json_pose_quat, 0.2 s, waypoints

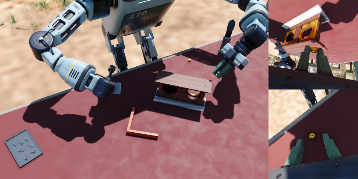R 357 -316 799, -61 35 -71, 50 87 0, 44. L 594 80 924, 1 -70 -71, 100 0 1, 17. Base. Camera 1165 -598 1727, -60 30 -74, 44 90 0
{"right": {"position": [0.357, -0.316, 0.799], "rotation": [0.371, -0.237, -0.893, -0.099], "gripper": 0.044}, "left": {"position": [0.594, 0.080, 0.924], "rotation": [0.273, 0.653, 0.654, -0.266], "gripper": 0.017}, "base": [0.000, 0.000, 0.000]}

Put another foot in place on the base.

{"left": {"position": [0.594, 0.074, 0.923], "gripper": 0.000}}
